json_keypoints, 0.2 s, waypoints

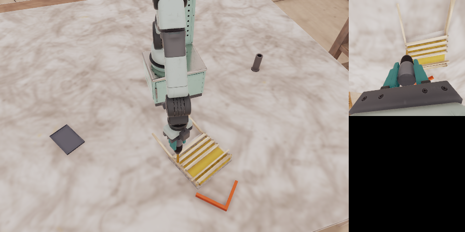R 406 -111 191, -2 1 -100, -38 92 2, 36. Camera 901 -280 1010, -59 19 -78, 30 95 0
{"arm": {"points": [408.3, -112.2, 310.7, 417.1, -136.6, 190.3, 395.7, -85.0, 191.2]}}

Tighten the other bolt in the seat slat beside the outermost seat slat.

{"arm": {"points": [406.5, -110.2, 314.8, 409.3, -119.7, 194.7, 401.5, -101.0, 194.8]}}
